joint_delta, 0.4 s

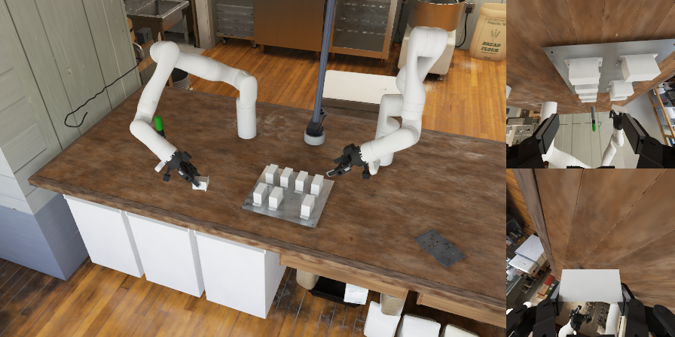R joints -37 57 -19 83 -30 67 -19, 554 -346 85, 0 75 -66, -87 -32 -36, 65. L joints -18 31 -6 128 -60 55 -22, 379 167 155, -1 -77 -64, 100 -6 5, 85. Camera 1689 368 1190, -72 -30 -62, -36 93 -3

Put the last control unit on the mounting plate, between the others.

R522486416540536410706490 L460483538422654518595460
